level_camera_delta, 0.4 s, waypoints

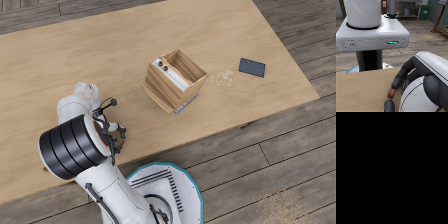R -200 840 150, 49 87 -10, -20 0 -98, 16, tips 24 40 155, 24 91 156, 9 62 95, -14 59 86, -31 57 78. Base. Camera 838, 2 94 35, 100 -3 0

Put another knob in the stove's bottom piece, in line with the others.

R497499500506501545499t500500501i500500500m500500500r500500499l501500500 B500500500
